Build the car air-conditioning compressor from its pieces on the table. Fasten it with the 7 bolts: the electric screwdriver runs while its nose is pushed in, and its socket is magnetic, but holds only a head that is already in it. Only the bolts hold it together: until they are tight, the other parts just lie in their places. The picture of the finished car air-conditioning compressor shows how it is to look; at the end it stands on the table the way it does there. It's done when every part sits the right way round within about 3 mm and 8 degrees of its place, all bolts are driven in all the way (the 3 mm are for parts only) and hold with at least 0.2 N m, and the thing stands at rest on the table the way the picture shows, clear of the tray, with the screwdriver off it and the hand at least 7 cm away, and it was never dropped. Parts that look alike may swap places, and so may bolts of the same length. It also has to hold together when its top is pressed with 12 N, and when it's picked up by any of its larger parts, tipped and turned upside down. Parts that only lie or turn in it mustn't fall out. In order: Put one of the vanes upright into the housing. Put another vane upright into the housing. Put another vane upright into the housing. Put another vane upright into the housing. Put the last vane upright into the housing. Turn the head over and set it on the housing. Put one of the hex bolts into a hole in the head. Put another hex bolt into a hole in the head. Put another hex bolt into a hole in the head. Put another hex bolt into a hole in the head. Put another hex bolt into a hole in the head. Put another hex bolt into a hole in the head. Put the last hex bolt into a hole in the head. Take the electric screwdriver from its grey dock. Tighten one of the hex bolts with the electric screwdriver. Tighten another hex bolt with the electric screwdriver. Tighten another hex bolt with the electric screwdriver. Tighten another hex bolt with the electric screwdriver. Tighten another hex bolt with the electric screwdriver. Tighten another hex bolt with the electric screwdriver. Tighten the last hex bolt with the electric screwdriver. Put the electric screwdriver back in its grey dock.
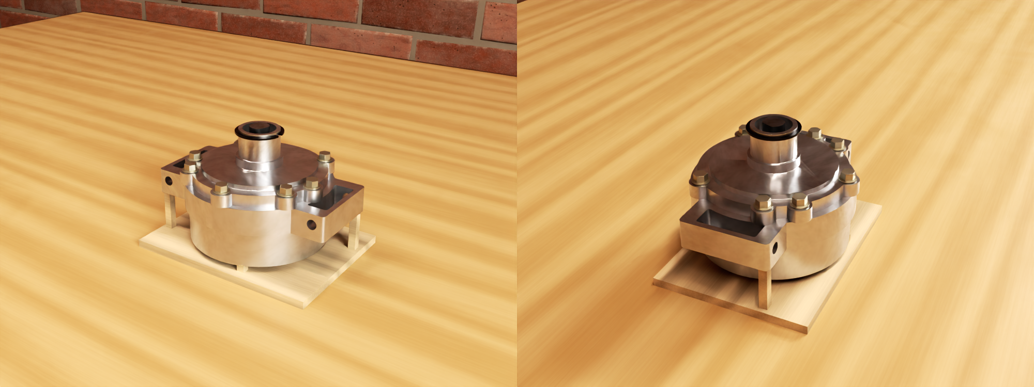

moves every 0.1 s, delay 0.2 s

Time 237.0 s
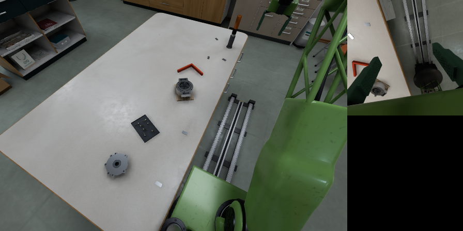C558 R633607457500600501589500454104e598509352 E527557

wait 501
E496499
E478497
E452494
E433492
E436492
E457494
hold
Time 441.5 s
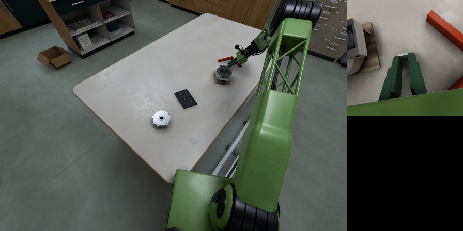C555 R606679492439578512519500598014e611560399 E510555

R500500501
hold
R500501500500500499514
hold
hold
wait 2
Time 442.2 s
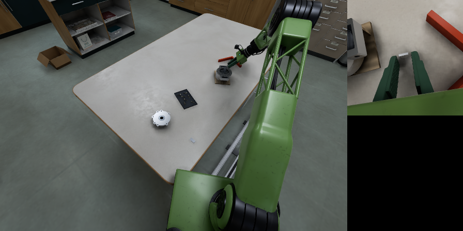C555 R605679492440579512519499598029e611560399 E510555

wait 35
R500496500501501500500
R502487500500502500500
R503481500500504498500
R503487501499510496500
R502494501498514494500
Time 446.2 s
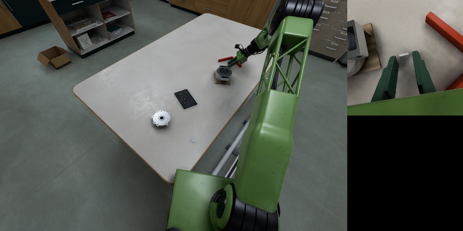C555 R606677492440579513520499598028e610558398 E510555

R502498503498516493500
R501500503497517493500
R501501502497518494500
R501501502497517494503
R502501502496517493500
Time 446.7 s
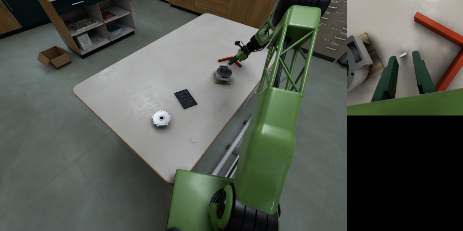C555 R607673494453585524544499590028e606547394 E510555

R501500502495517494500
R501500501495517494495
R501501500495517494500
R500500500495517495500
R500499500494517495500
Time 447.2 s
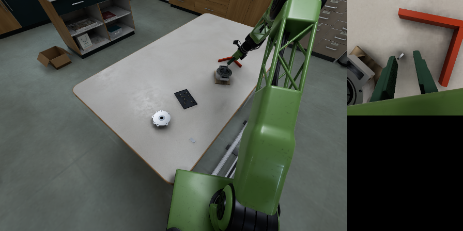C555 R608673494471591529570499572028e599541393 E510555

R500499500494517495500
R499500500494517496500
R499500499493517497500
R499500498493517497503
R499499498493517497503
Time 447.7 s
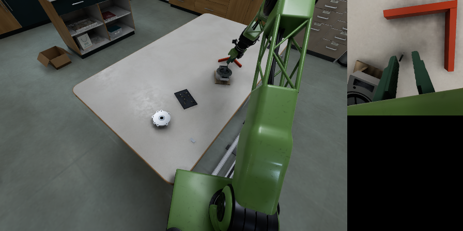C555 R607673495487596526589499546026e593539393 E510555

R499499498493517497495
R499500498493517498500
R499499499493517499500
R499498498493517499500
R498499498492516500500
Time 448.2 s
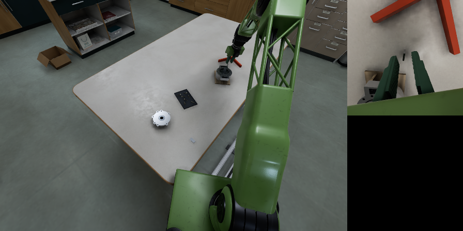C555 R607673494498599516599499517026e588540395 E510555

R497499498493516500500
R498501499494514500500
R498503499496510500503
R499504500497506501500
R499505500498503501495
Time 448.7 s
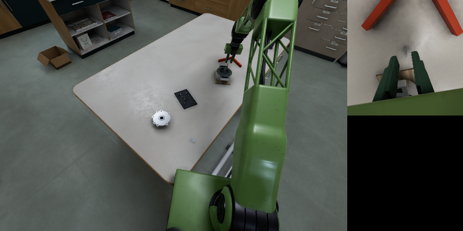C555 R606673493501600503599499487025e586544398 E510555

R500504500
hold
hold
R500500500500500500506
hold
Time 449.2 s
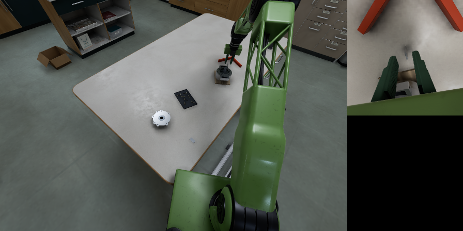C555 R605675493500600500598500481028e586546399 E510555

hold
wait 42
R500501500501500500496
R500505500
R501508499500501500500
R501510500500502500496
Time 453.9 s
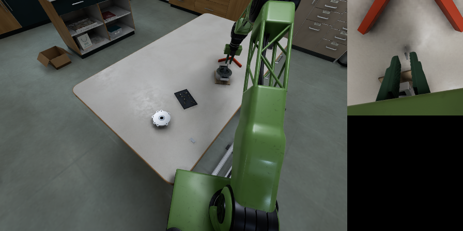C555 R605675493500600501598500481020e586546399 E510555

R501509500500502500496
R501506500
R501504500
R500501499
R500501499500500500484
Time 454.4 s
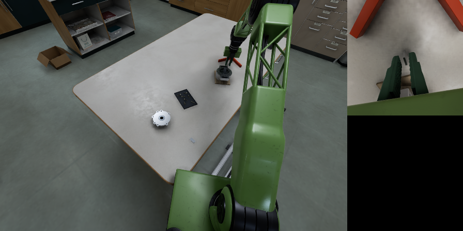C555 R606679493500600501598500479016e586548400 E510555

R500500500
hold
hold
hold
hold
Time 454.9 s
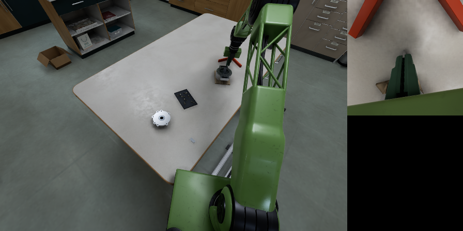C555 R606679493500600501598500479002e586549400 E510555

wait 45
R500499500
R500491500500501500500
R499483500500503500500
R494482498500508500500
R489487497500513500500
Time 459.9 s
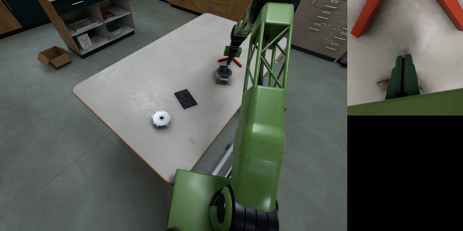C555 R606677493500600501598500478002e586548400 E510555

R486489497500517500500
R486489497500518500500
R486491496500518500500
R487490495500517500500
R487488494500517500500
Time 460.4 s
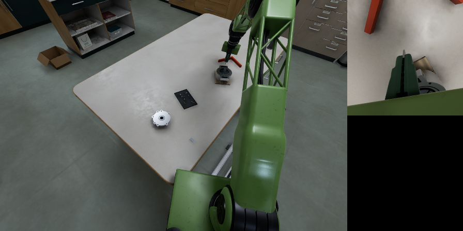C555 R600670491500600501588500453002e582542397 E510555

R488487493500518500500
R490488490500518500500
R492488487500517500500
R494486485500517500500
R495487483499518500500
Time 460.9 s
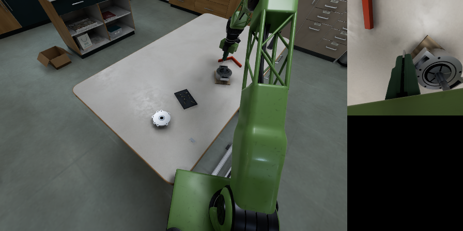C555 R594664487501600501568500427002e578535393 E510555

R496489482499518500500
R495492482500518500500
R494495482500518500500
R492496483500517500500
R490499484499517500500
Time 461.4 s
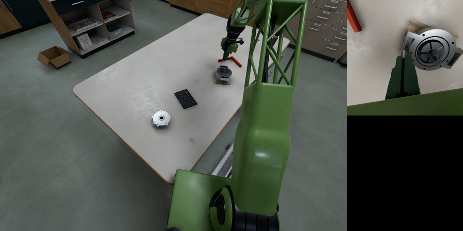C555 R591658478501600501540500408002e576526387 E510555

R488500484499518500500
R488501483500518501500
R488503483500517501500
R488504484500516500500
R489506486500515500500
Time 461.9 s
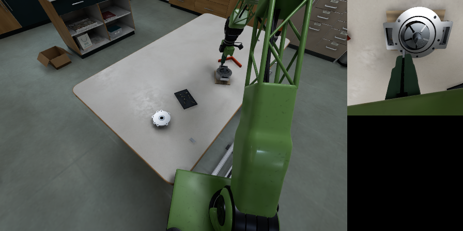C555 R585658469500600500508500400002e573519382 E510555

R497508489500511500500
R505512493499506500500
R507510498
R505505500500501500500
R503501500
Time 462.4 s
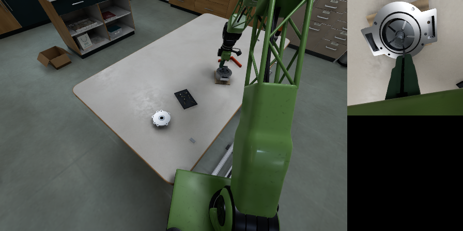C555 R584662463500600499488499401002e572518381 E510555

hold
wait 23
R500501500
R501502501
R501502501
R501502500
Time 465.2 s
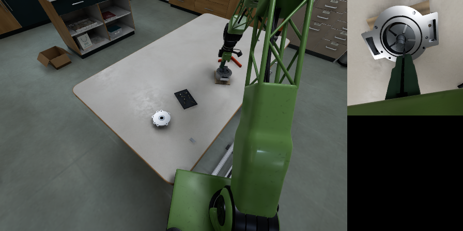C555 R585663463500600500488500401002e573519381 E510555

R501502500501500500500
R501503500
hold
R500502500
R500502500
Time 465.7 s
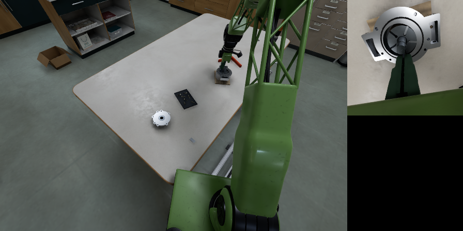C555 R585664463500600500487500401002e573519382 E510555

R500503500
hold
R499502499
R500503499
R500504500
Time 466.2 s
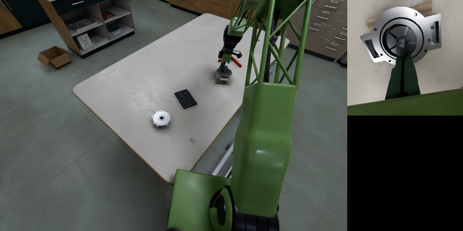C555 R585666463500600500487500401002e573520382 E510555

R500504500
R500505500
R501505500
R501506500
R500505499
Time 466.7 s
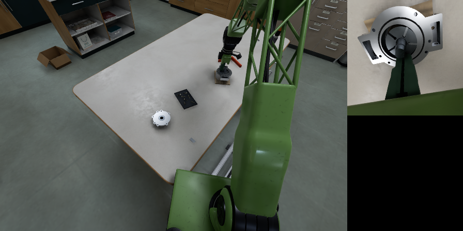C555 R585667463500600501487501401002e573521383 E510555

R499505499
R499504499
R500504499
R500503499
R500503499
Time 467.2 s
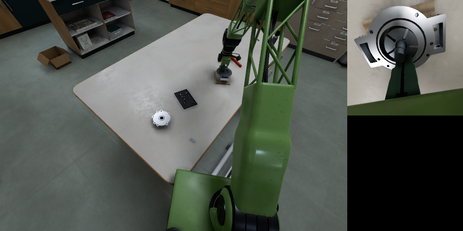C555 R585670463500600501488501401002e574522384 E510555

R500503499
hold
R500502500
R500500500
hold
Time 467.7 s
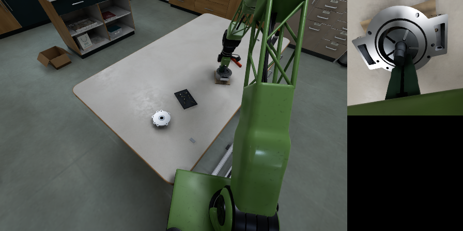C555 R585671463500600501488501401002e574523385 E510555

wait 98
R499498499
hold
hold
R499499499499500500514
R499499499499500500504
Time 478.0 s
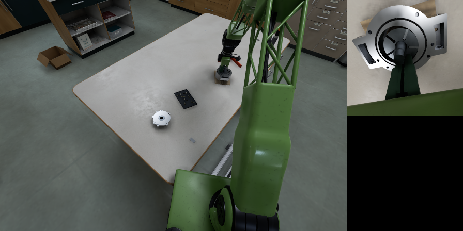C555 R585671463500600501488501401002e574523385 E510555

hold
R500500499
R499495500
R497488501
R496479501
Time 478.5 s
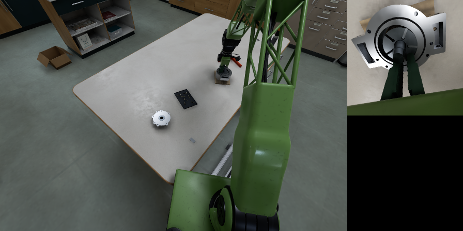C555 R585671463500600500488500401010e573522385 E510555

R496470501
R498465501
R500466500
R500472500
R499481500
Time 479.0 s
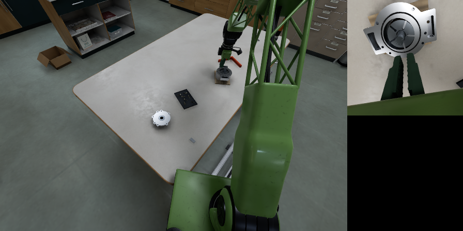C555 R583658463500600500488500401010e572516379 E510555

R498489500
R499495500
R500497500
hold
hold
